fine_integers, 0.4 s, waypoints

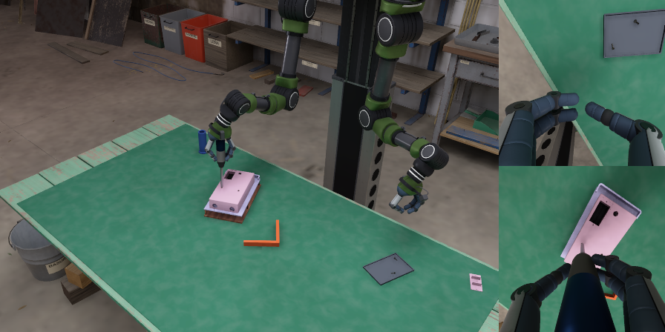R 552 -206 232, 2 -1 -100, -87 50 -2, 26, tips 0 -22 145, 12 22 146, -12 21 146. L 265 440 133, 0 0 -100, 87 -50 0, 8, tips 0 13 130, 12 -12 131, -12 -12 131. Base. Camera 1633 961 1231, -61 -57 -55, -68 73 -1
55202,-20615,23187,-15692,27086,-238,2601,0,-2151,14454,1152,2183,14568,-1152,2138,14594,26494,44015,13288,27164,15681,-14,809,0,1303,12974,1151,-1225,13082,-1152,-1208,13092,0,0,0

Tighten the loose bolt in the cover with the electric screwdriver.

55179,-20806,23421,-15692,27088,-239,1069,0,-158,13696,1151,433,13907,-1151,436,13996,26490,44035,13283,27159,15682,-8,863,0,1302,12976,1152,-1231,13103,-1152,-1219,13086,-4,9,2
